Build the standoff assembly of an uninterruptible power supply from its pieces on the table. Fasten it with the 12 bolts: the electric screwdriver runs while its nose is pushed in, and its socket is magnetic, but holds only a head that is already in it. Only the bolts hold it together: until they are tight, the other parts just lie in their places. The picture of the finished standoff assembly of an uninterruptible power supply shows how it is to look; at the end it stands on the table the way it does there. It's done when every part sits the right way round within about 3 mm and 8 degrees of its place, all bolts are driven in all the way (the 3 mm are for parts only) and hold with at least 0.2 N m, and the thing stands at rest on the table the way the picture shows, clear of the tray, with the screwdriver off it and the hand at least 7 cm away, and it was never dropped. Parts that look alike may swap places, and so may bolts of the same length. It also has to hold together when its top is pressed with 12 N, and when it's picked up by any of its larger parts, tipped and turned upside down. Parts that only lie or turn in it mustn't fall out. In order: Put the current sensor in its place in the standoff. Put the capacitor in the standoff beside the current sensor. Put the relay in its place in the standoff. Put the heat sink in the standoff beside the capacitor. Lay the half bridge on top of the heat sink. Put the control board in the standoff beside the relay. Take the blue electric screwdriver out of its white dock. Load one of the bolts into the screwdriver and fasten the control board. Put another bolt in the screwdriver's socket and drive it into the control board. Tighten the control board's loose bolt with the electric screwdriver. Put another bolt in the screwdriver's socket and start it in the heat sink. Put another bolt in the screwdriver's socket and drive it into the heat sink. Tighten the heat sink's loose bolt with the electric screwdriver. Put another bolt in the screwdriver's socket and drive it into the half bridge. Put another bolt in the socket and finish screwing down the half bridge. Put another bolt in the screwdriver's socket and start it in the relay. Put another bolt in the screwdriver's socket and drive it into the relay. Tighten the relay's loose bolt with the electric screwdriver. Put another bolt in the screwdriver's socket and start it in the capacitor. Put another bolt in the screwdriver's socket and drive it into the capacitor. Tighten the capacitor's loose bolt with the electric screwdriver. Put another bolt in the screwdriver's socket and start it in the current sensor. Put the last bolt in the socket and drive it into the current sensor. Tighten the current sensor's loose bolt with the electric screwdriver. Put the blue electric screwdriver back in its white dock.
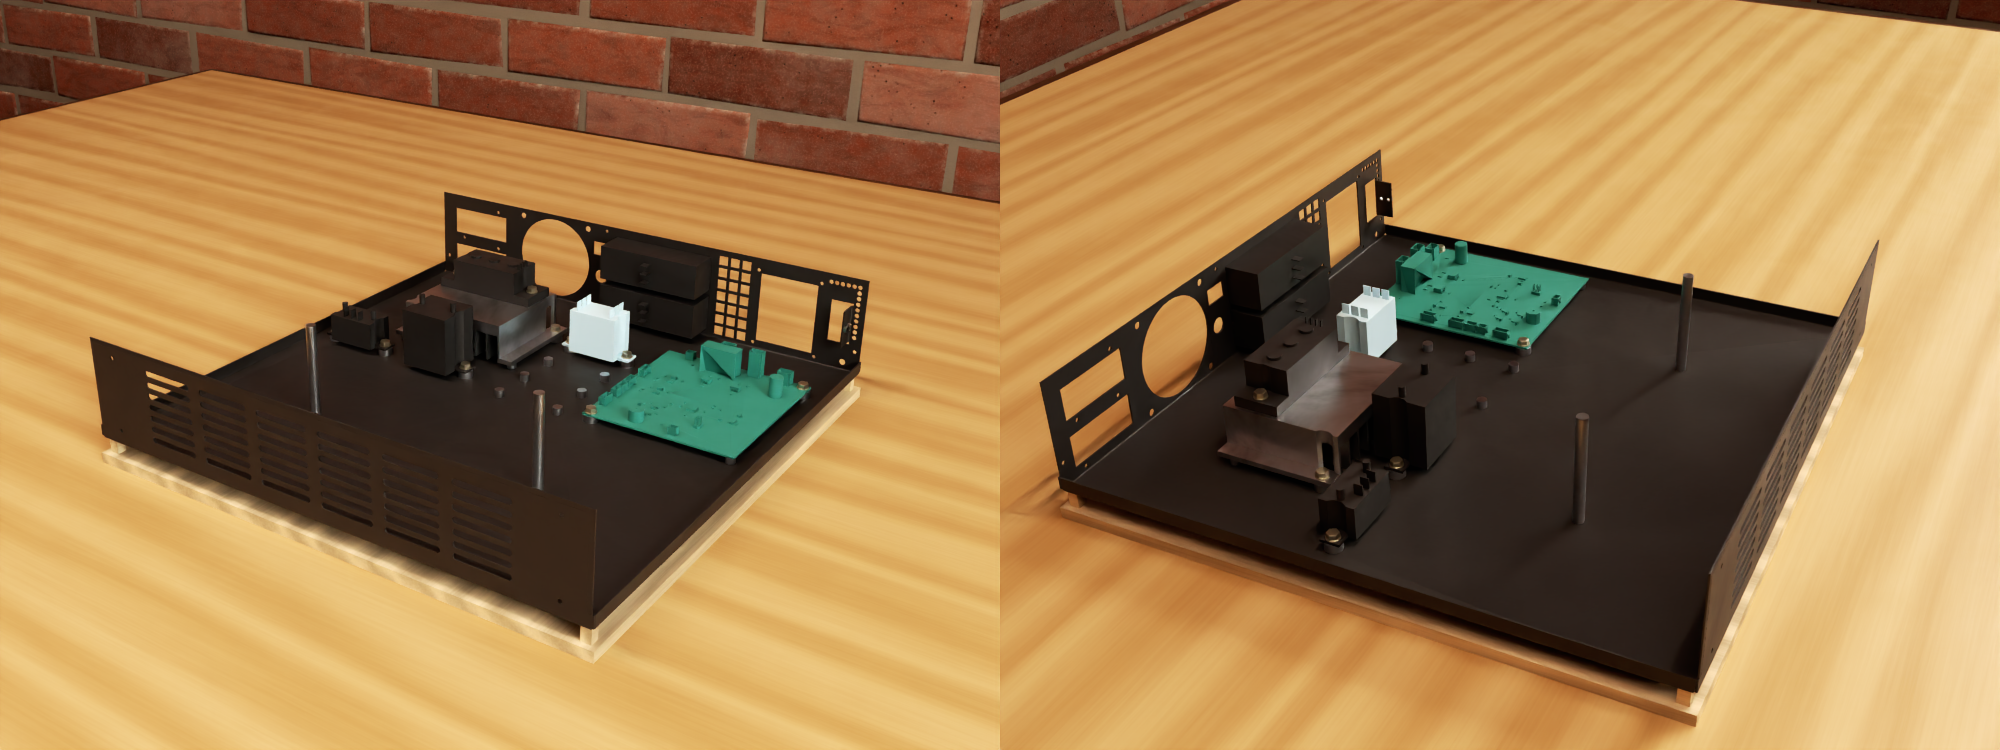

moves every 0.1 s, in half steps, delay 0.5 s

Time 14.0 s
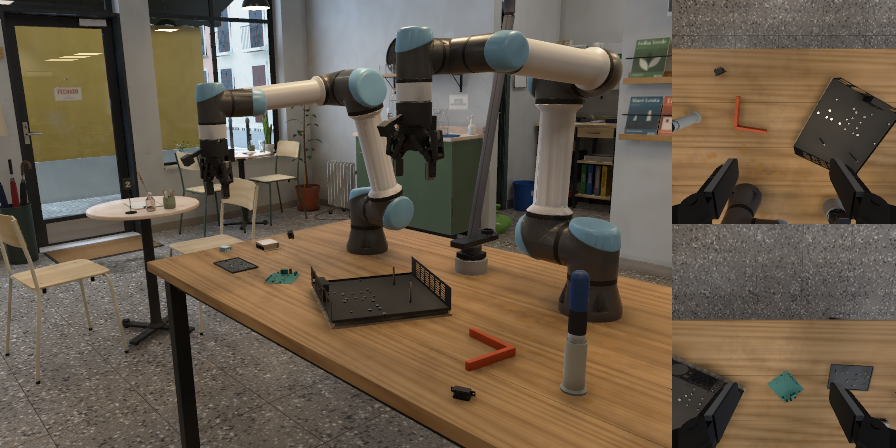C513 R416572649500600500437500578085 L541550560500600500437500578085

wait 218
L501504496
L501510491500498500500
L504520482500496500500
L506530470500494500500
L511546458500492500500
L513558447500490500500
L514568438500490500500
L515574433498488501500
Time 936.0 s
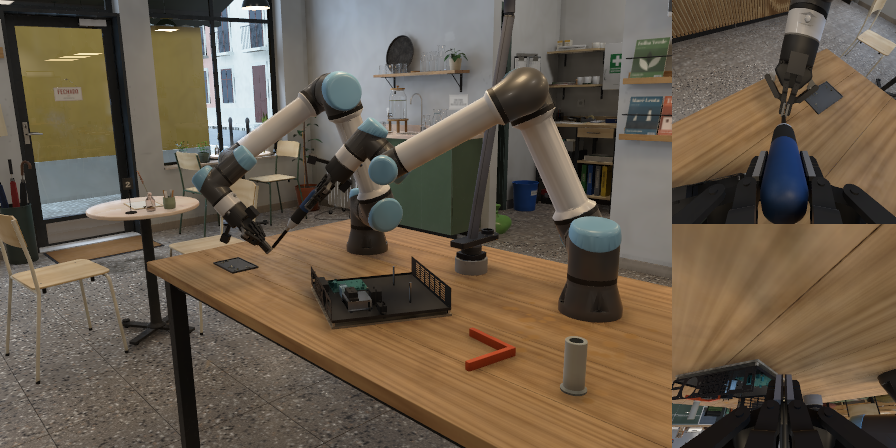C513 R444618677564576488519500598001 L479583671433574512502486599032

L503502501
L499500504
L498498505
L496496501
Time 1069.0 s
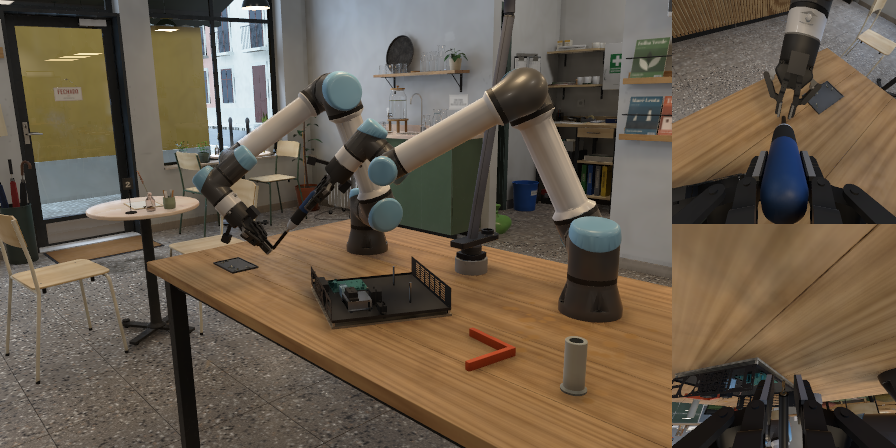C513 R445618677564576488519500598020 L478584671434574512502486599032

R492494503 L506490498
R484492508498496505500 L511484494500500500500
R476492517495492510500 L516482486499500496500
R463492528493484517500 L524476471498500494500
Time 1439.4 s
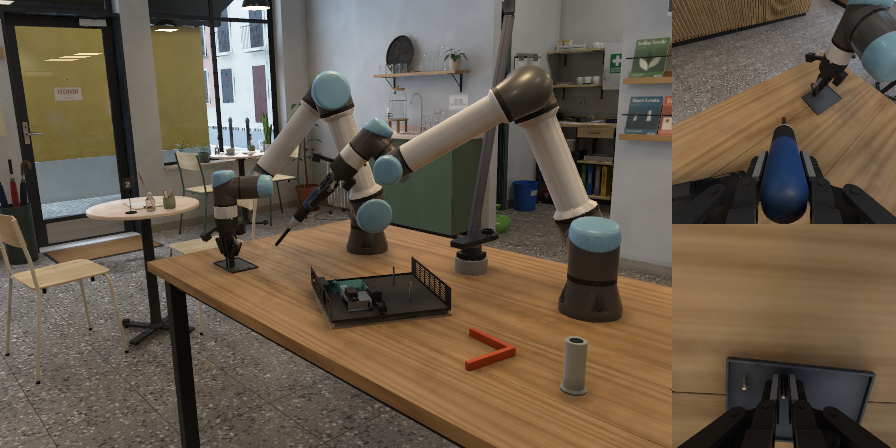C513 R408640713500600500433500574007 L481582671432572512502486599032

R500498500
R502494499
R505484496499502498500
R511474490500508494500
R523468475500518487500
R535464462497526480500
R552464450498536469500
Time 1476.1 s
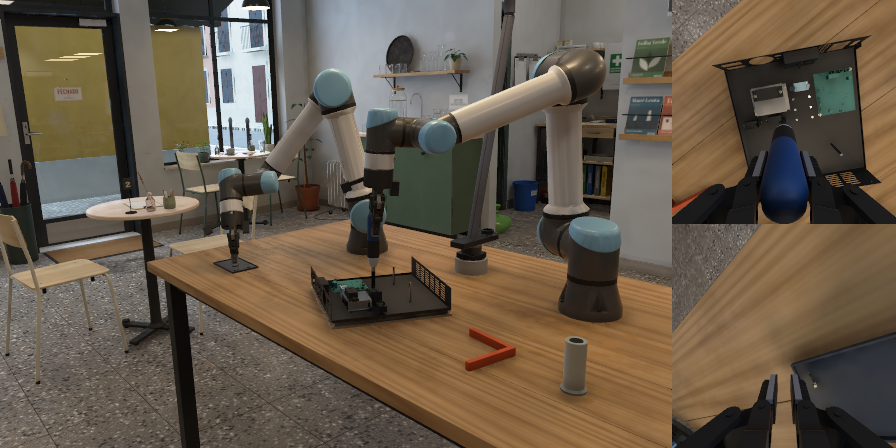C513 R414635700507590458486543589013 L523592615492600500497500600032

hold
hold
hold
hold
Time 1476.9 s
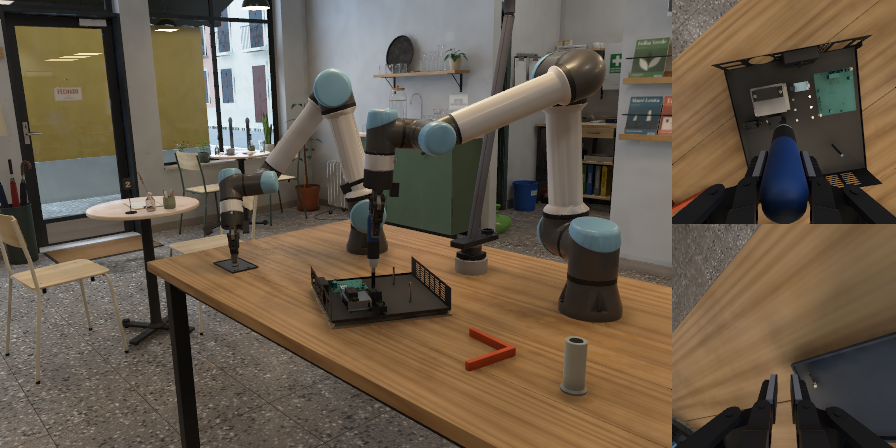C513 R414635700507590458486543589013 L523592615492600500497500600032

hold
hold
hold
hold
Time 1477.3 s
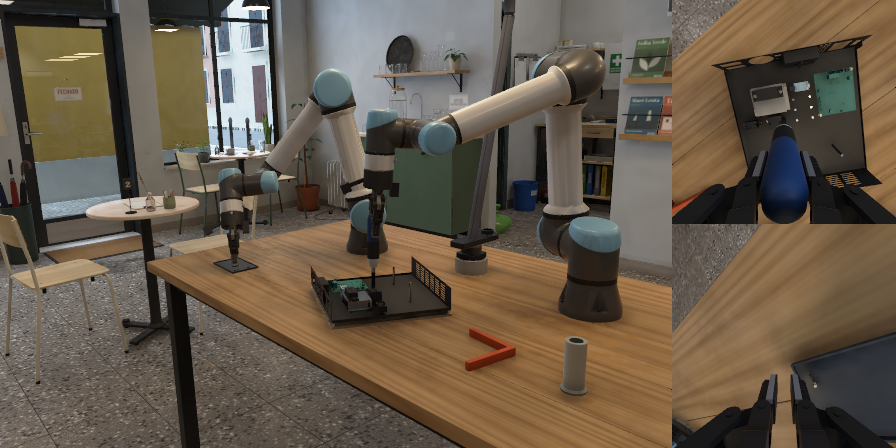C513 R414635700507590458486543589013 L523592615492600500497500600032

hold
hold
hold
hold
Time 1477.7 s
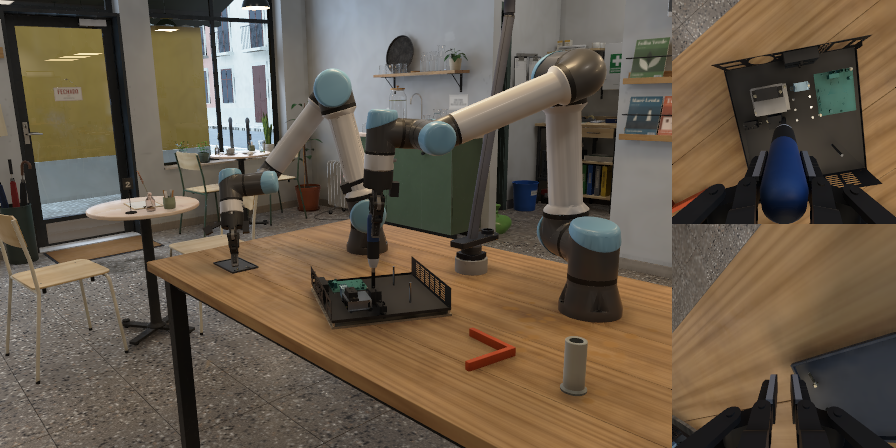C513 R414635700507590458486543589013 L523592615492600500497500600032

hold
hold
hold
hold
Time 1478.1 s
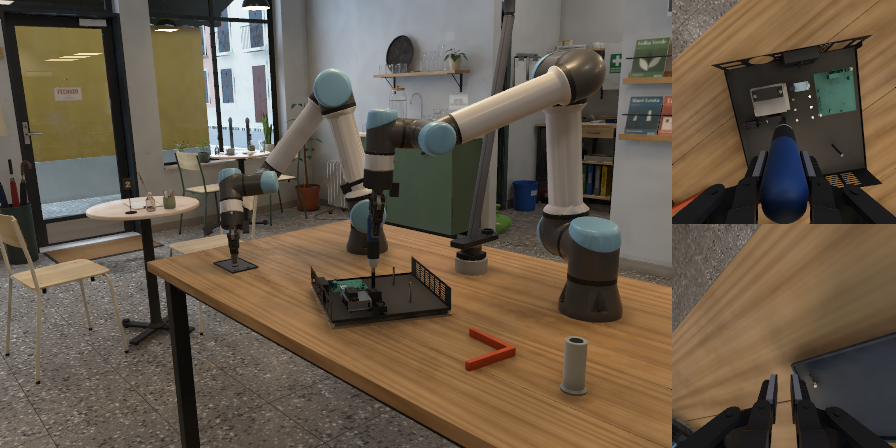C513 R414635700507590458486543589013 L523592615492600500497500600032

hold
hold
hold
hold
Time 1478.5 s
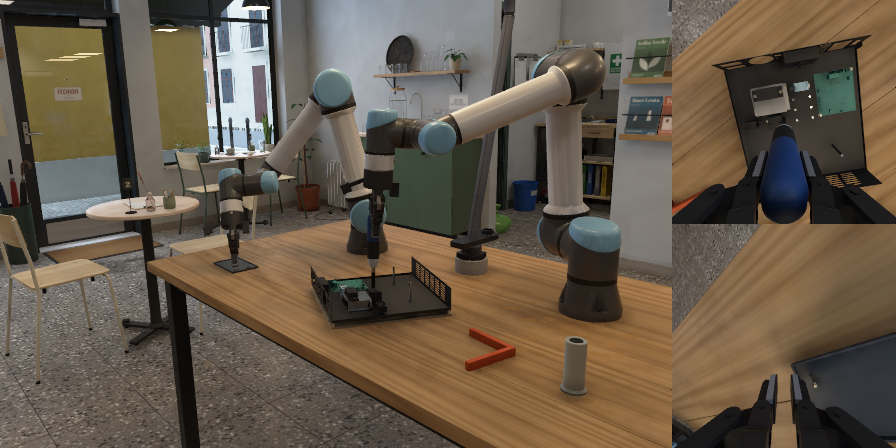C513 R414635700507590458486543589013 L523592615492600500497500600032

hold
hold
hold
hold
hold
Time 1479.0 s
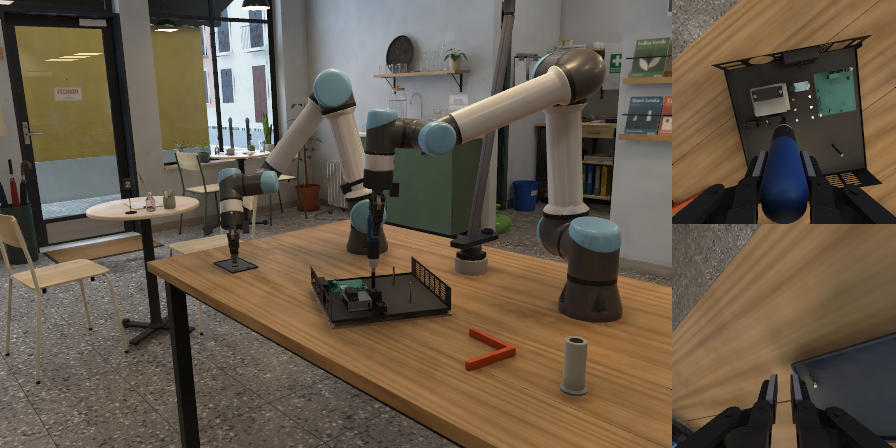C513 R414635700507590458486543589013 L523592615492600500497500600032

hold
hold
hold
hold
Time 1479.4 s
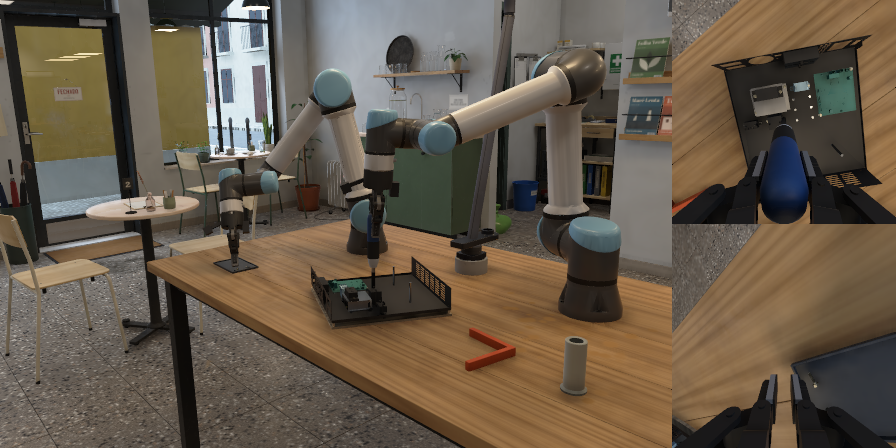C513 R414635700507590458486543589013 L523592615492600500497500600032

hold
hold
hold
hold
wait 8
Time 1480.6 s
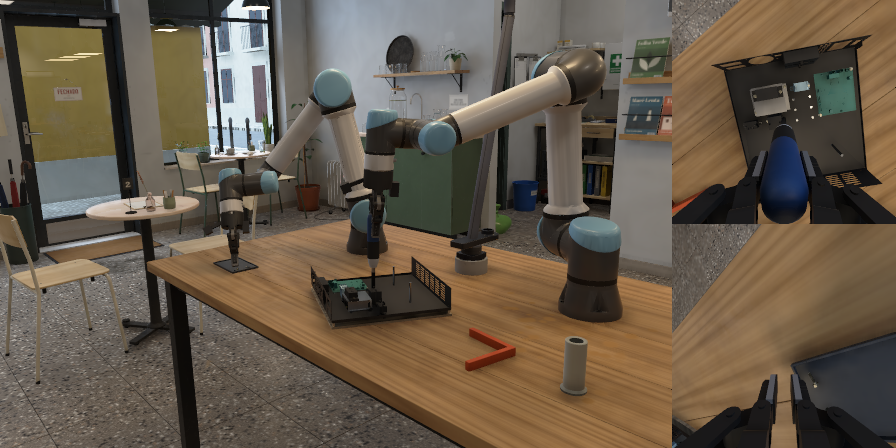C513 R414635700507590458486543589013 L523592615492600500497500600032

hold
hold
hold
hold
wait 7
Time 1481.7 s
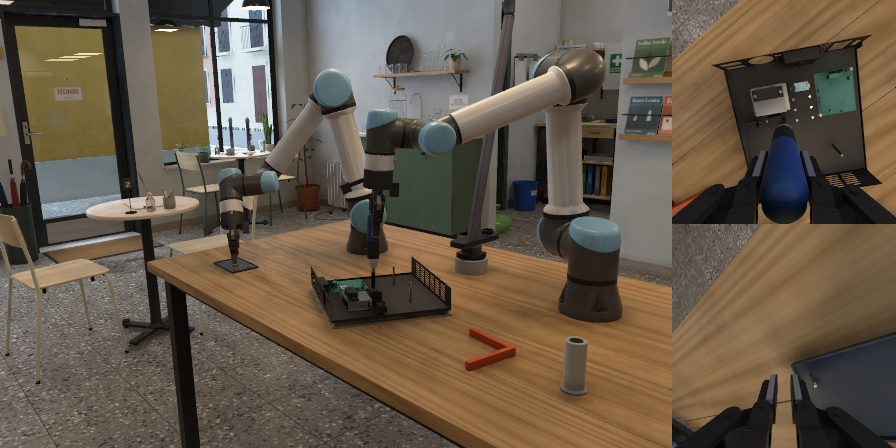C513 R414635700507590458486543589013 L523592615492600500497500600032

hold
hold
hold
hold
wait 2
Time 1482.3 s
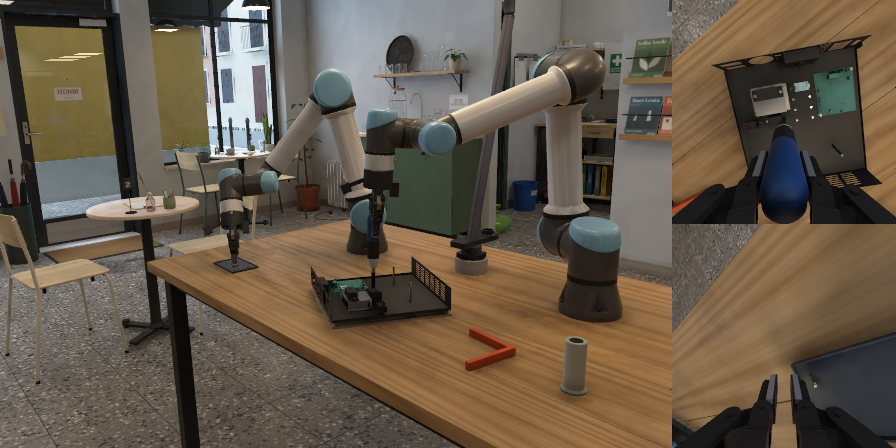C513 R414635700507590458486543589013 L523592615492600500497500600032

hold
hold
hold
hold
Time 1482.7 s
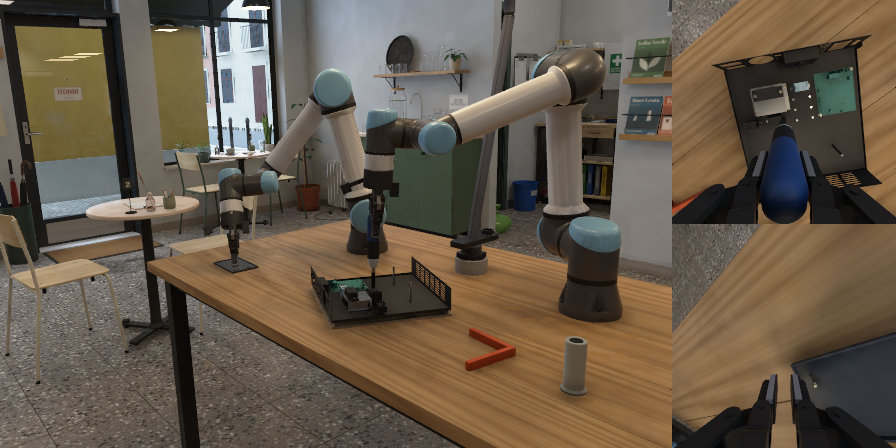C513 R414635700507590458486543589013 L523592615492600500497500600032

hold
hold
hold
hold
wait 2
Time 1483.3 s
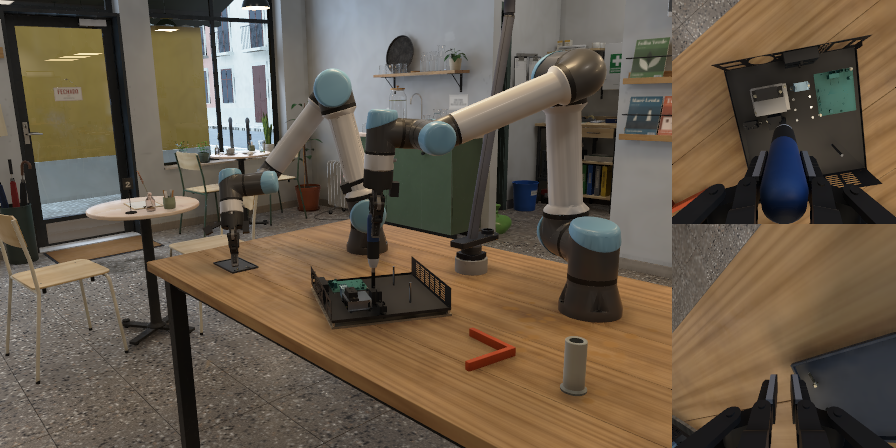C513 R414635700507590458486543589013 L523592615492600500497500600032

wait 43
L500500500
L500504500
L500506500
L500510500
hold
L500508500
hold
hold
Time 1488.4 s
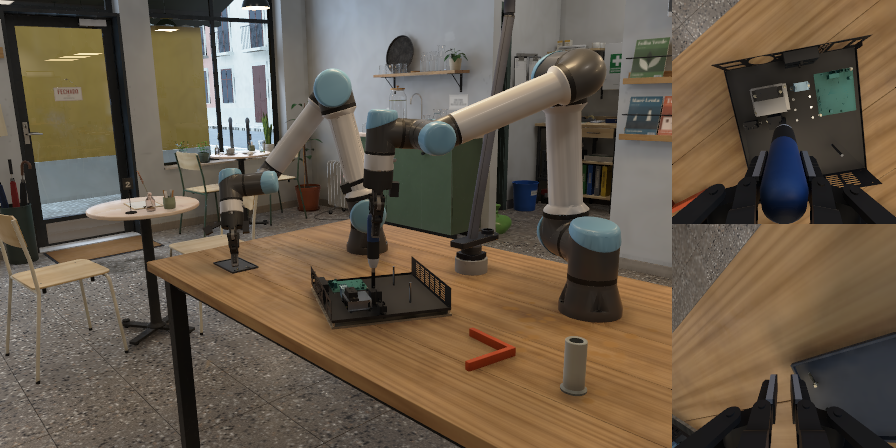C513 R414635700507590458486543589013 L523592615492600500497500600032

hold
L501508502
hold
L502508499500500500500
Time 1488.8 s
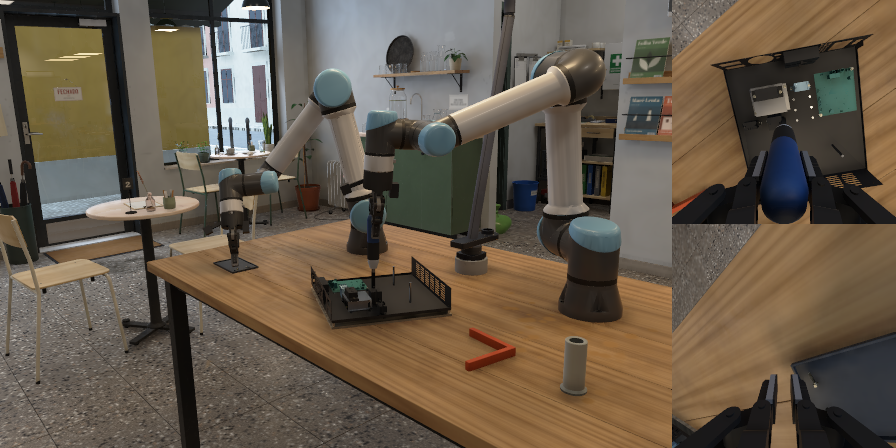C513 R414635700507590458486543589013 L523593615492600500497500600032

hold
hold
L500508500
hold
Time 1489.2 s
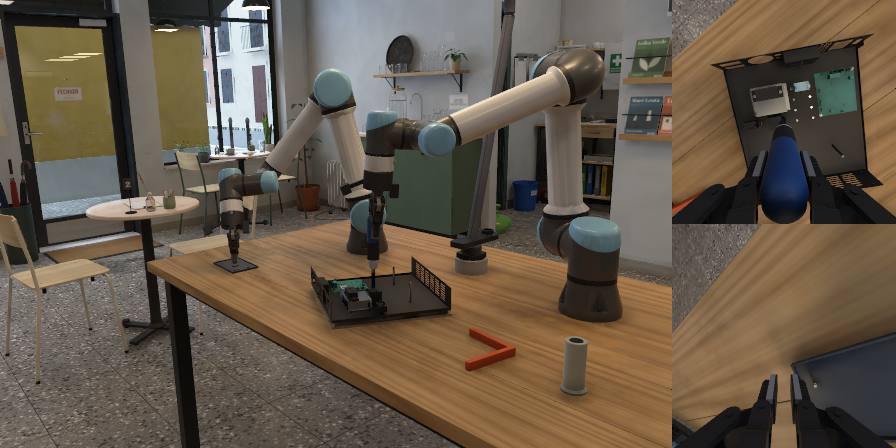C513 R414635700507590458486543589013 L523593615492600500497500600032

hold
hold
hold
hold
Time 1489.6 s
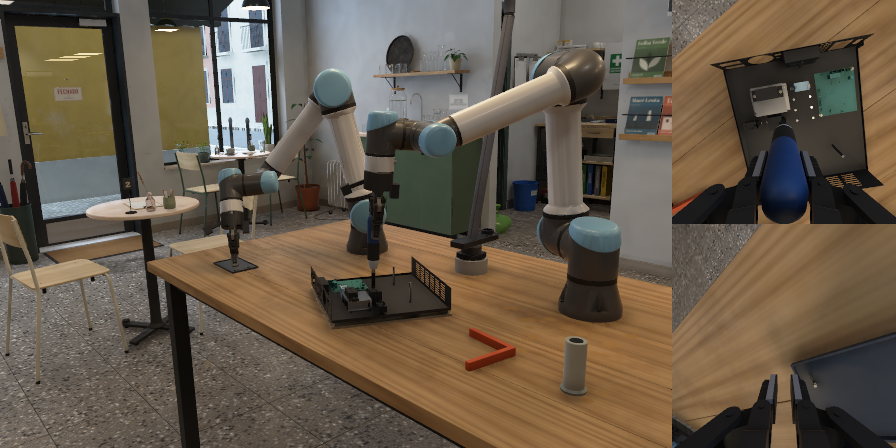C513 R414635700507590458486543589013 L523593615492600500497500600032

hold
hold
hold
hold
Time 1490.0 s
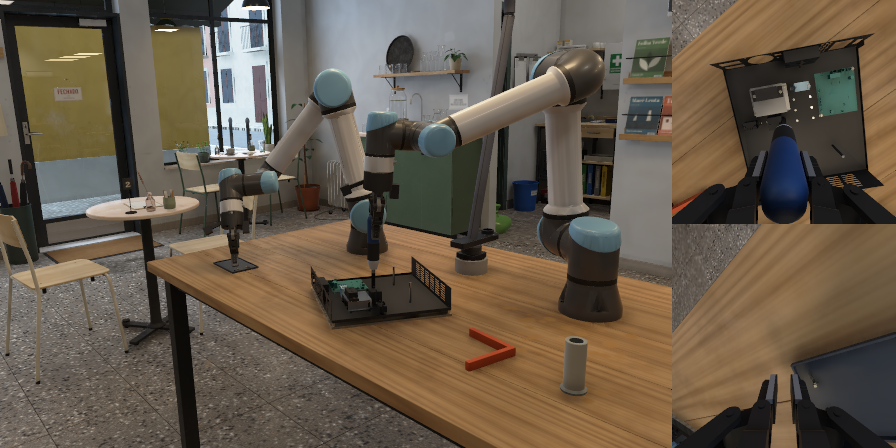C513 R414635700507590458486543589013 L523593615492600500497500600032

hold
hold
L500506500
hold
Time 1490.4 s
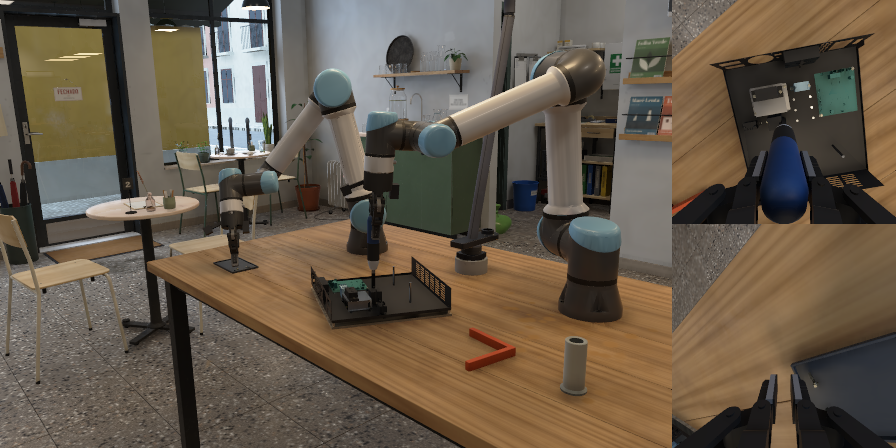C513 R414635700507590458486543589013 L523594615492600500497500600032

hold
hold
hold
hold
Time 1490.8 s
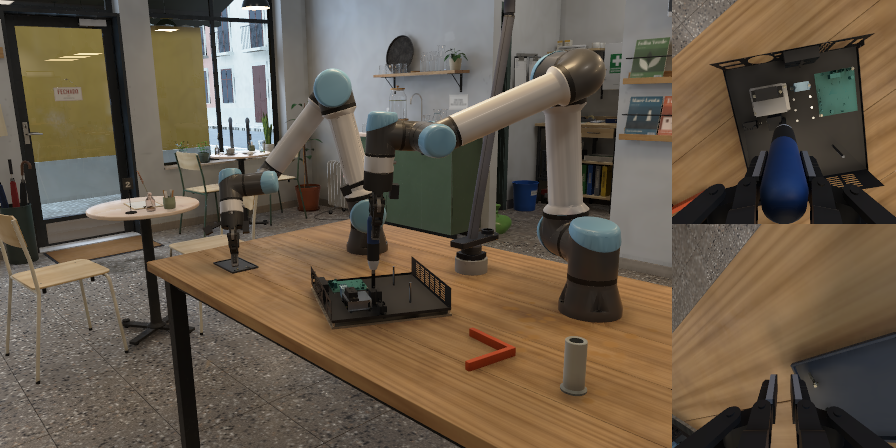C513 R414635700507590458486543589013 L523594615492600500497500600032

hold
hold
hold
hold
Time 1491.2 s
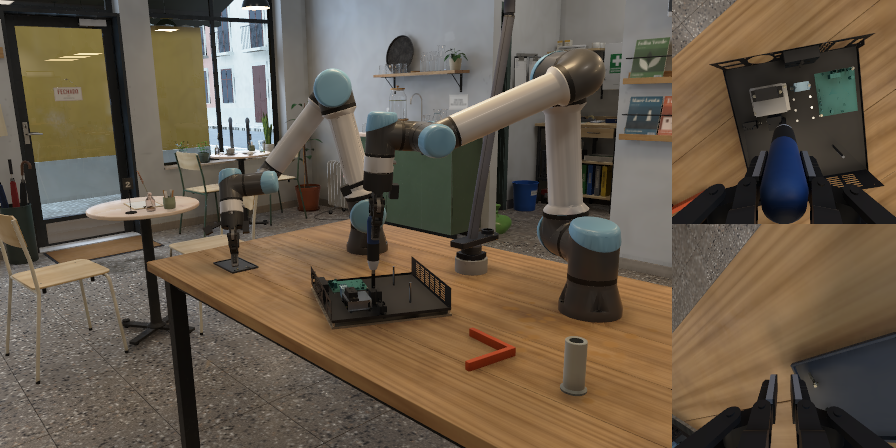C513 R414635700507590458486543589013 L523594615492600500497500600032

hold
hold
hold
hold
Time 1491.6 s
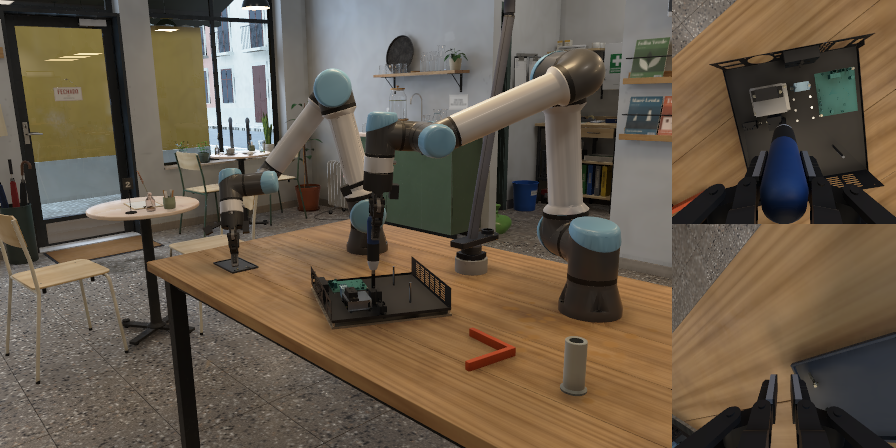C513 R414635700507590458486543589013 L523594615492600500497500600032

hold
hold
hold
hold
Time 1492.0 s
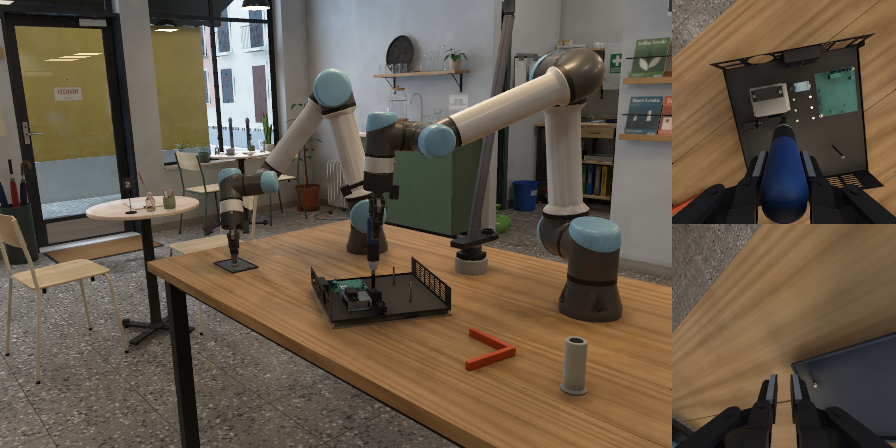C513 R414635700507590458486543589013 L523594615492600500497500600032

hold
hold
hold
hold
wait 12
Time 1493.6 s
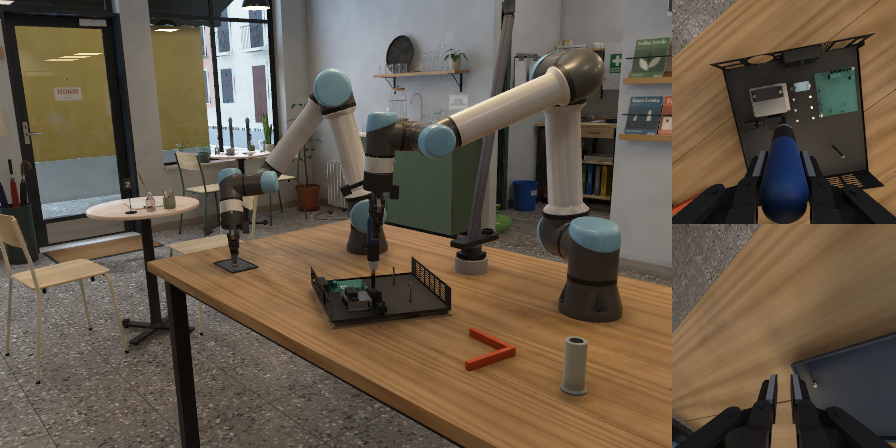C513 R414635700507590458486543589013 L523594615492600500497500600032

hold
hold
hold
L500506500
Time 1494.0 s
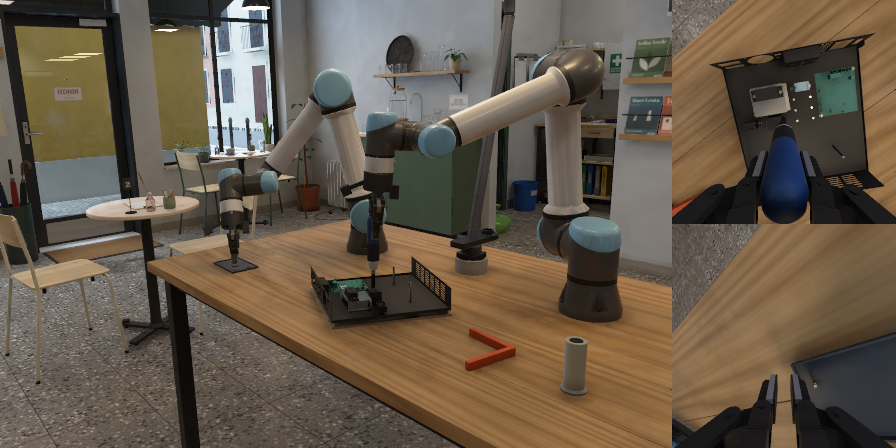C513 R414635700507590458486543589013 L523594615492600500497500600032

hold
L500506500
hold
hold
hold
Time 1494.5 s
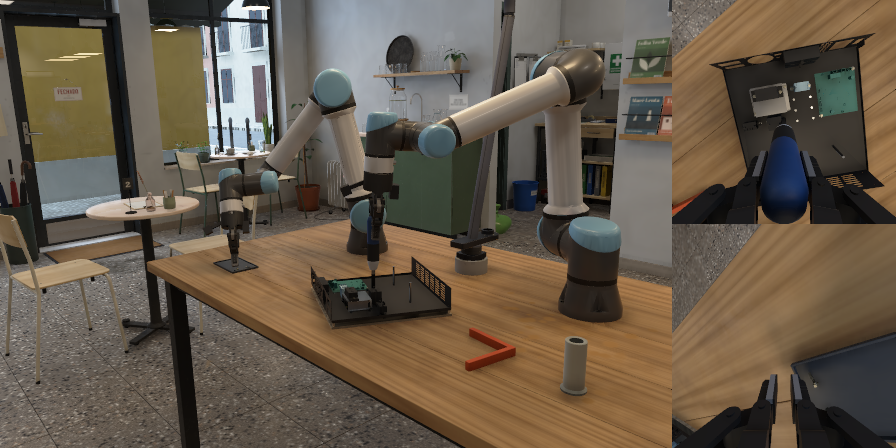C513 R414635700507590458486543589013 L523594615492600500497500600032

L502508499
hold
hold
L500506500
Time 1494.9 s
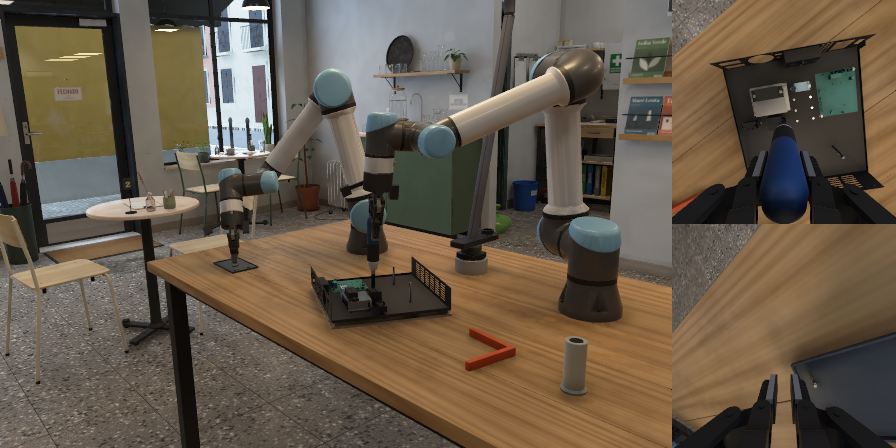C513 R414635700507590458486543589013 L523594615492600500497500600032

hold
hold
hold
hold
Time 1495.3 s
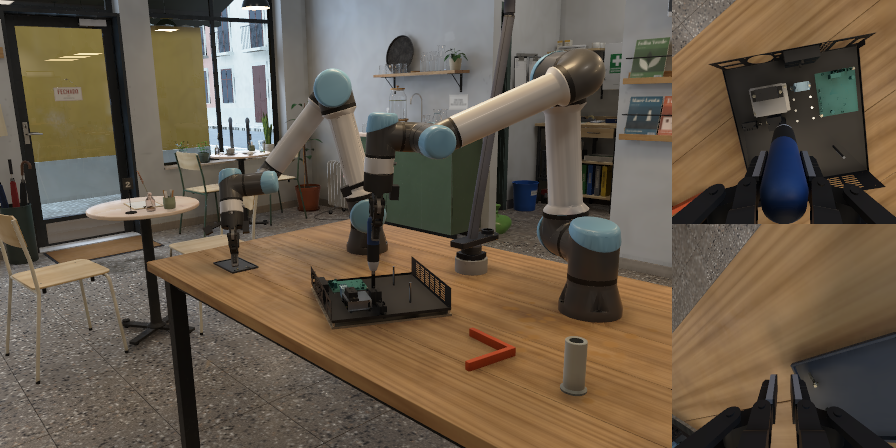C513 R414635700507590458486543589013 L523594615492600500497500600032

hold
hold
hold
hold
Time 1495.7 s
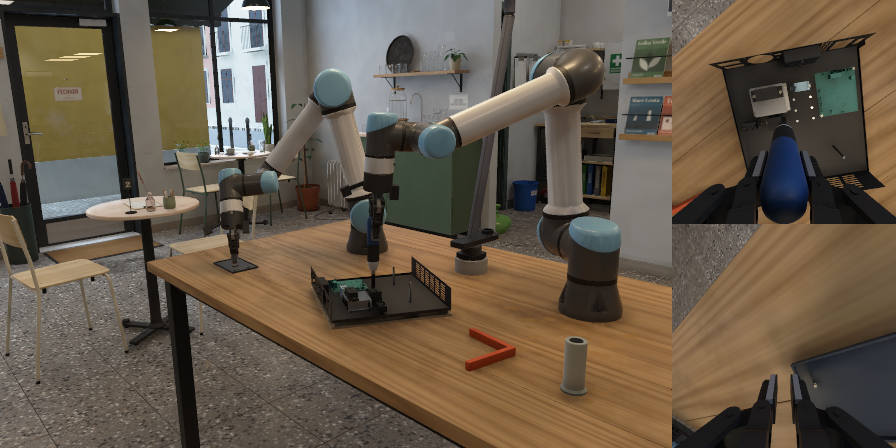C513 R414635700507590458486543589013 L523594615492600500497500600032

hold
hold
hold
hold
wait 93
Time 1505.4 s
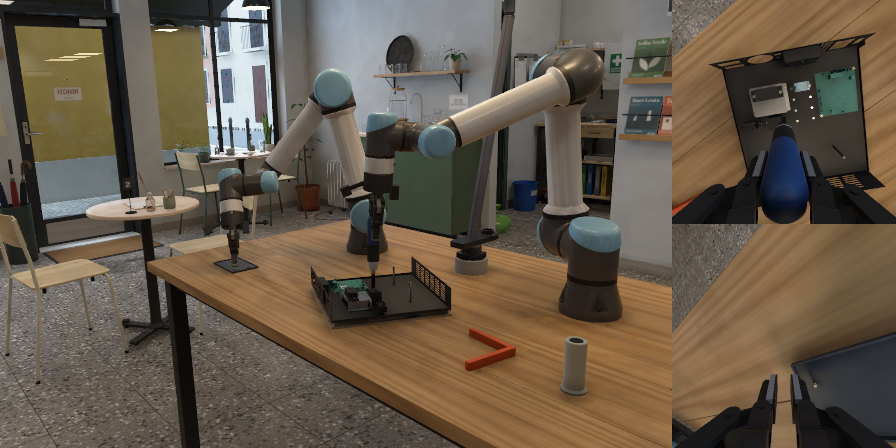C513 R414635700507590458486543589013 L523594615492600500497500600032

hold
hold
hold
hold
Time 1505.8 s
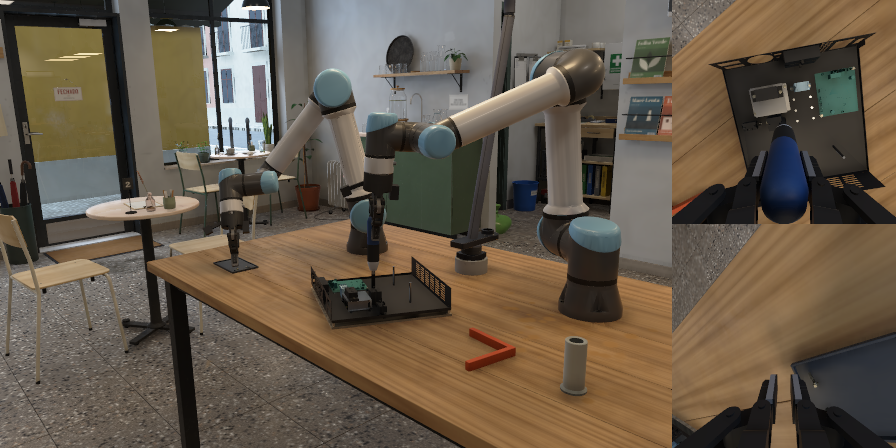C513 R414635700507590458486543589013 L523594615492600500497500600032

hold
hold
hold
hold
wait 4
